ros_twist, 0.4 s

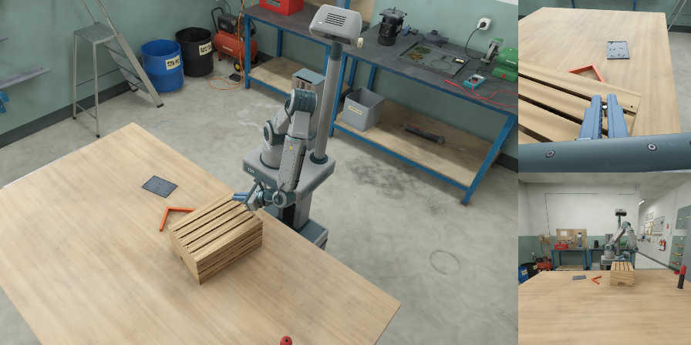R 424 80 209, 24 -88 -41, -96 -28 4, 6. Base. Camera 1187 840 1351, -56 -47 -68, -66 75 2

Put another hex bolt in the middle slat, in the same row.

twist: {linear: {x: -0.038, y: 0.099, z: -0.031}, angular: {x: -0.24, y: -0.09, z: -0.02}}
gripper: {position: 0.000}
cmd_vel: {linear: {x: 0.000, y: 0.000}, angular: {z: 0.000}}
